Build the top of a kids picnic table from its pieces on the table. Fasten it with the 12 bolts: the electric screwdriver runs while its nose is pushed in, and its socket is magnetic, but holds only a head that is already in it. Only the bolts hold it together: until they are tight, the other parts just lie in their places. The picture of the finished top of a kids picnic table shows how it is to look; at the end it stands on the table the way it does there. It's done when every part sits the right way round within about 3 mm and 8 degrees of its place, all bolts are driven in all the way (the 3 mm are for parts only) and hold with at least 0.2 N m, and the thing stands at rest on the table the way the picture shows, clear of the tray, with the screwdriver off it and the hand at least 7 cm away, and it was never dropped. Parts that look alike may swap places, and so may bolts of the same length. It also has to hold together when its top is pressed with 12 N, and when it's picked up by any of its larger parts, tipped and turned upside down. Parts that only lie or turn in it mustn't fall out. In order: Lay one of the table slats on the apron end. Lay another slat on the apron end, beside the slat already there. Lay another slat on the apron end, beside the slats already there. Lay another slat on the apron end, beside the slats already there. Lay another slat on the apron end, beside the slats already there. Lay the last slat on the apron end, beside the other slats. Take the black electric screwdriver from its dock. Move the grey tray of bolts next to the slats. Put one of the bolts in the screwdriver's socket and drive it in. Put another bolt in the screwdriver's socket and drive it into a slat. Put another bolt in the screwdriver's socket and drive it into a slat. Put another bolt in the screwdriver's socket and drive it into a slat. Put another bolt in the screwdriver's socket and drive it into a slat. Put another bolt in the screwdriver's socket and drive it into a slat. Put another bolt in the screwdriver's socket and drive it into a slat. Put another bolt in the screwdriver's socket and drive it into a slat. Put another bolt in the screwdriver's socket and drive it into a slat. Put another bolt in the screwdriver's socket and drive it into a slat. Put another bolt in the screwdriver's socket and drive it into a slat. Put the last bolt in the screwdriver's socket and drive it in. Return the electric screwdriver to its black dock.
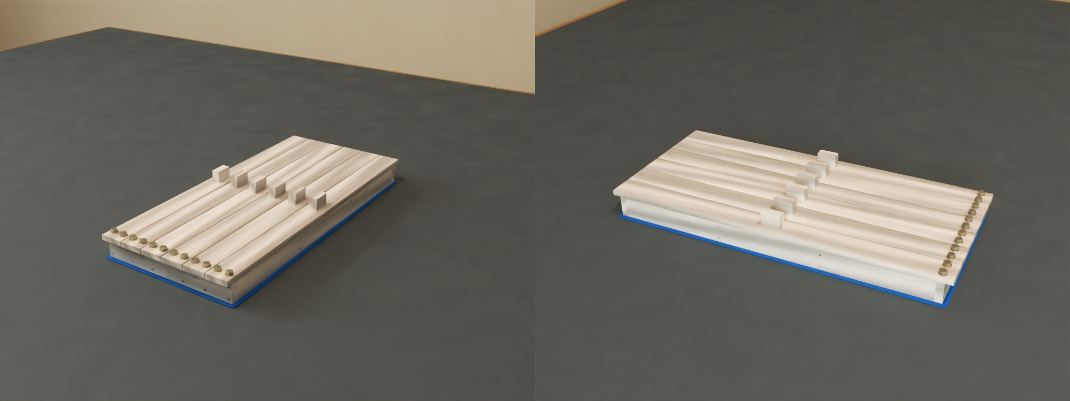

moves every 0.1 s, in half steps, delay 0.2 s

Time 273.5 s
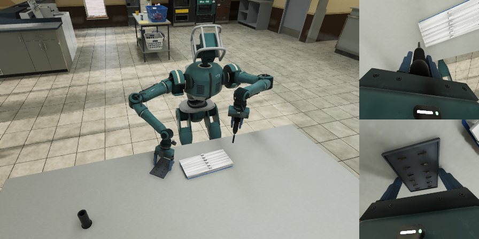C535 R473747470489593466590495457096e427667540 L578688498505600496402506521035e630641553

R500500500500500500514
hold
hold
hold
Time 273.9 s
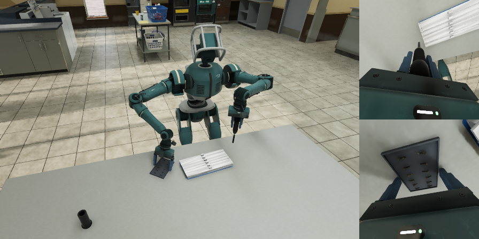C535 R473747470490593466590494458104e427667540 L578688498505600496402506521035e630641553

hold
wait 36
R500498500
R500494500
R500488500
